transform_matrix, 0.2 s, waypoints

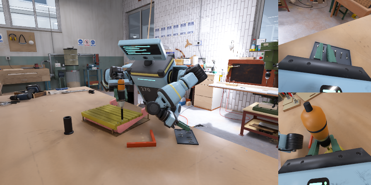R 671 181 949, 50 66 -56, 79 -61 0, 35. L 483 460 794, -48 72 -50, 84 55 0, 13. Base. Camera 1240 719 1153, -78 -59 -22, -60 80 0
right matrix: 0.341 0.794 0.503 0.671 0.447 -0.608 0.657 0.181 0.827 0.001 -0.562 0.949; gripper: 0.035
left matrix: -0.274 0.836 -0.476 0.483 0.419 0.549 0.723 0.460 0.866 -0.002 -0.501 0.794; gripper: 0.013
base: 0.000 0.000 0.000

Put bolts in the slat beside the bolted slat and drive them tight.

right matrix: 0.340 0.794 0.503 0.671 0.446 -0.608 0.657 0.180 0.828 0.001 -0.561 0.948; gripper: 0.000
left matrix: -0.274 0.836 -0.476 0.483 0.419 0.549 0.723 0.460 0.866 -0.001 -0.501 0.794
